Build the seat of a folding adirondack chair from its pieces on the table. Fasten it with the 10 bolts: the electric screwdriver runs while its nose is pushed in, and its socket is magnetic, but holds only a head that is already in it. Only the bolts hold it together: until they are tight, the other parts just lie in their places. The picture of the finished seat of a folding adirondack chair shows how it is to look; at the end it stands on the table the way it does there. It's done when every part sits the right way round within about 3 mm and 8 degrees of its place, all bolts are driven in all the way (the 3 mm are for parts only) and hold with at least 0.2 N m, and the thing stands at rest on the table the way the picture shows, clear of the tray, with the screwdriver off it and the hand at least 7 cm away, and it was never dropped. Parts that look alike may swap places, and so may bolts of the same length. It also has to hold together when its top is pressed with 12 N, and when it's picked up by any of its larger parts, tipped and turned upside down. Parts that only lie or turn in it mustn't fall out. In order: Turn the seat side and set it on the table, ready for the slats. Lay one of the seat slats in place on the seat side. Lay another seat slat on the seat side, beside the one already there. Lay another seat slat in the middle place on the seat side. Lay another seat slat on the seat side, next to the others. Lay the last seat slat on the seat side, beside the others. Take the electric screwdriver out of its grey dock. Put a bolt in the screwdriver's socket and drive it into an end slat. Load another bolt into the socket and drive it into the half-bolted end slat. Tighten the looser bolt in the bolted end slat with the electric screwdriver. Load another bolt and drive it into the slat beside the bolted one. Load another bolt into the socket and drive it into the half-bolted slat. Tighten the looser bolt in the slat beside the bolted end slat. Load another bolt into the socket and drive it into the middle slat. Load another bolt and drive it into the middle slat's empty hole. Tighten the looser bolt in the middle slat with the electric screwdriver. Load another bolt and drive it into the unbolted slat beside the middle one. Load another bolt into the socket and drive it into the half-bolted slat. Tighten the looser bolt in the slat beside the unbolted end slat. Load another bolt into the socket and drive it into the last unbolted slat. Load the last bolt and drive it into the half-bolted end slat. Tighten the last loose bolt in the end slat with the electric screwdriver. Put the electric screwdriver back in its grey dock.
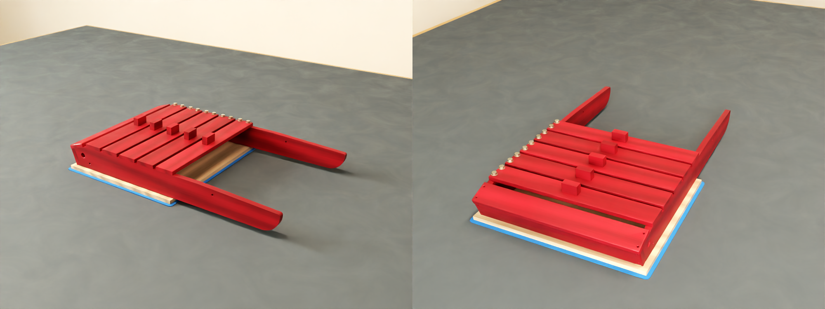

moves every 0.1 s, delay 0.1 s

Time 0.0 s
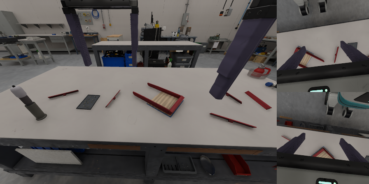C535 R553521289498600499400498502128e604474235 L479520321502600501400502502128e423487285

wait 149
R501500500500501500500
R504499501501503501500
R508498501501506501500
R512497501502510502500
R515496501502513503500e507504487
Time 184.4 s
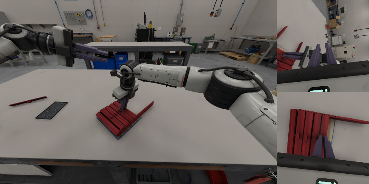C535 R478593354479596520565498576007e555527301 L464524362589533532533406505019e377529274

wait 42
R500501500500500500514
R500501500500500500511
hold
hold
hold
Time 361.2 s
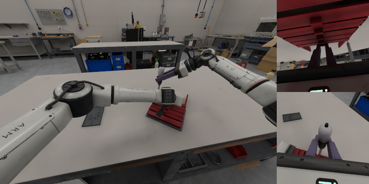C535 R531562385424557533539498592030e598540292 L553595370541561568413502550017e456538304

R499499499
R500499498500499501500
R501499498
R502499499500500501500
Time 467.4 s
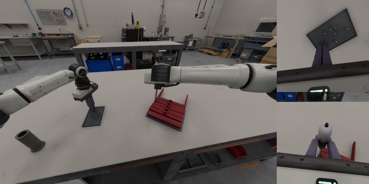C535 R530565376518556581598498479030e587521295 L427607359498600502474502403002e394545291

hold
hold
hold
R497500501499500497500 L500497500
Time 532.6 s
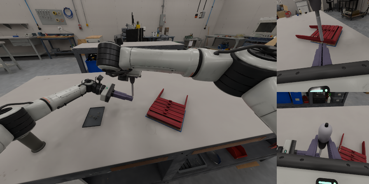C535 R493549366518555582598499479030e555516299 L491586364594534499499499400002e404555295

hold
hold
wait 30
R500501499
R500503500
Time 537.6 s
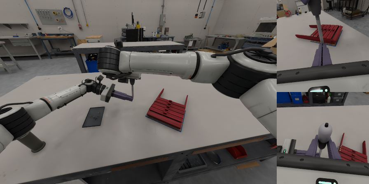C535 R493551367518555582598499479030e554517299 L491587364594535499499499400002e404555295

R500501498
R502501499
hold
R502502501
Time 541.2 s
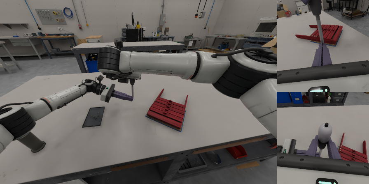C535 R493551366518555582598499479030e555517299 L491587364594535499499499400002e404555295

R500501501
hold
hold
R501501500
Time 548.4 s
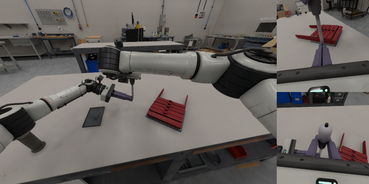C535 R493551367518555582598499479030e554517299 L491587364594535499499499400002e404555295

hold
R501500499
hold
R501501501
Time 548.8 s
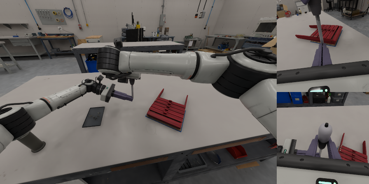C535 R493551366518555582598499479030e554517299 L491587364594535499499499400002e404555295

hold
R500501501
R499500501
hold
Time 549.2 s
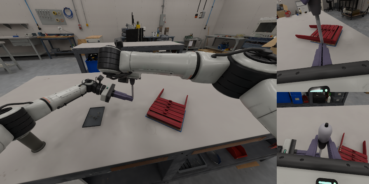C535 R493551367518555581598499479030e555517299 L491587364594535499499499400002e404555295

R498500499
R499501498
R500501497
R502501498
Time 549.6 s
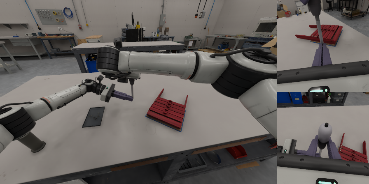C535 R493551367518555582598499479030e554517299 L491587364594535499499499400002e404555295

R503500500
R502501502
R501501502
R499501502
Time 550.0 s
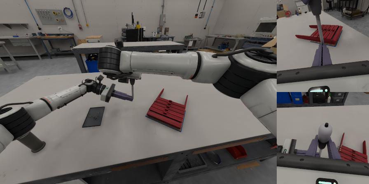C535 R493551366518555582598499479030e555517299 L491587364594535499499499400002e404555295

hold
hold
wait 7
R500500500
R500500499
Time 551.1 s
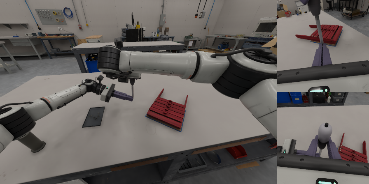C535 R493551367518555581598499479030e554517299 L491587364594535499499499400002e404555295

R500500498
R499500497
hold
hold
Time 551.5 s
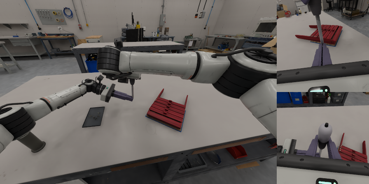C535 R493551366518555582598499479030e555517299 L491586364594535499499499400002e404555295

R500500500
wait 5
R500499500
R500497500
R501497500
R502498501
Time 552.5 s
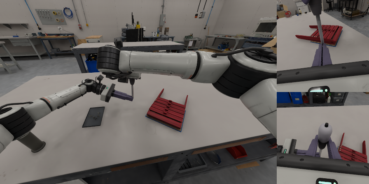C535 R493551366518555582598499479030e554517299 L491586364594534499499499400002e404555295

R502500501e501497499
R501503501
R500502500
hold
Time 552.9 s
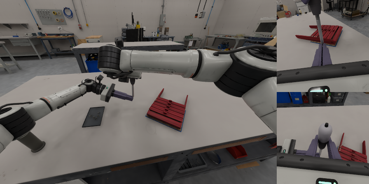C535 R494551367518555582598499479030e555516299 L491586364594534499499499400002e404555295

R499501500
hold
R500500500
R501500500
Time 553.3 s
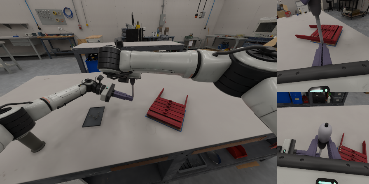C535 R493551367518555582598499479030e555516299 L491586364594535499499499400002e404555295

hold
R501500499
hold
R500500498
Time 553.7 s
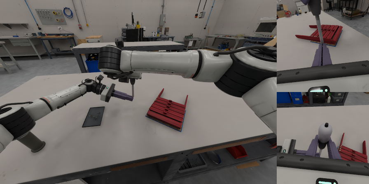C535 R494551366518555582598499479030e555516299 L491586364594535499499499400002e404555295

R499501499
R498501500
R498501501
R499500501
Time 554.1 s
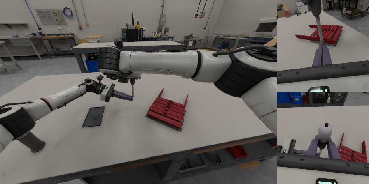C535 R493551366518555582598499479030e555516299 L491586364594535499499499400002e404555295

R501500501
R502500501
R502501500
R502501498
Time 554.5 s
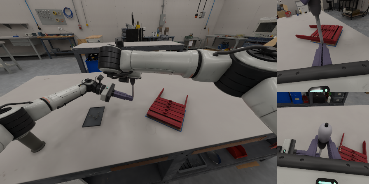C535 R494551367518555581598499479030e555516299 L491586364594535499499499400002e404555295

R500500497
R499500498
hold
R499501499
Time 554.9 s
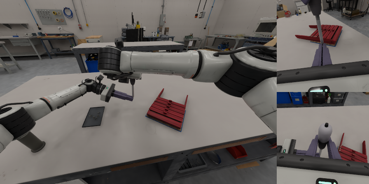C535 R493551366518554582598499479030e555516299 L491586364594535499499499400002e404555295

hold
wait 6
R500500501
R500500502
R500500502
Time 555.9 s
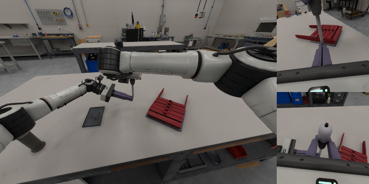C535 R493551366518554582598499479030e555516299 L491586364594535499499499400002e404555295

R500500502
hold
hold
hold
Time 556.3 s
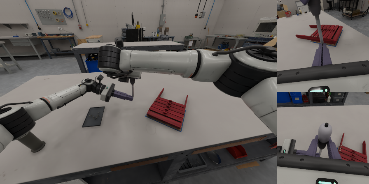C535 R493551367518556581598499479030e555516299 L491586364594535499499499400002e404555295

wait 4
R499500500
R498503499
R498505499
R498506499
R498506500
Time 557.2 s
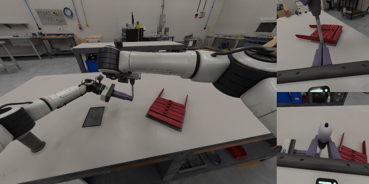C535 R493551367518555581598498479030e554516299 L491587364594535499499499400002e404555295

hold
hold
hold
hold
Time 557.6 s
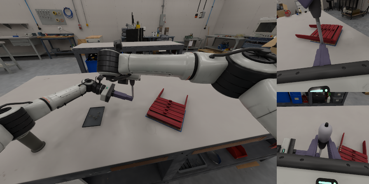C535 R493552367519555582598498479030e554517299 L490587364594535499499499400000e404555295

R499500500
R500499500
R500499499
R499499499
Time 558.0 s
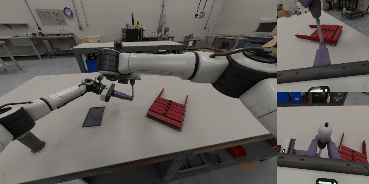C535 R493552367519555581598498479030e554517299 L491586364594535499499499400000e404555295

hold
hold
hold
hold
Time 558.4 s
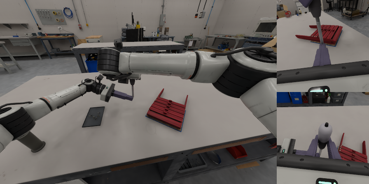C535 R493552367519554582598498479030e554517299 L491586364594535499499499400000e404555295

hold
hold
hold
hold
